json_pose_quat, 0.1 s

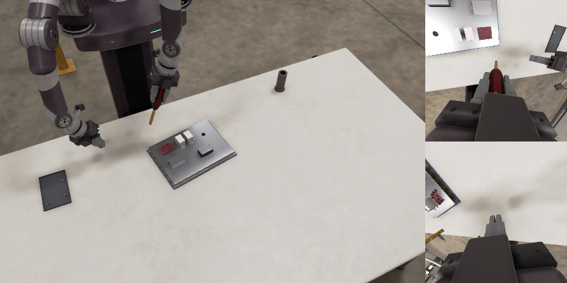R 360 -253 68, -3 42 -91, -21 -89 -40, 2. L 362 -10 214, 1 -34 -94, -12 -93 33, 30. Base. Camera 1300 -242 1193, -55 27 -79, 42 91 2
{"right": {"position": [0.360, -0.253, 0.068], "rotation": [0.210, -0.972, 0.101, 0.038], "gripper": 0.002}, "left": {"position": [0.362, -0.010, 0.214], "rotation": [0.171, 0.983, -0.061, 0.017], "gripper": 0.030}, "base": [0.000, 0.000, 0.000]}

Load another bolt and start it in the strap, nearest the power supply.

{"right": {"position": [0.353, -0.217, 0.068], "rotation": [0.212, -0.930, 0.282, 0.104], "gripper": 0.000}, "left": {"position": [0.348, -0.020, 0.214], "rotation": [0.216, 0.976, -0.022, 0.009], "gripper": 0.000}}
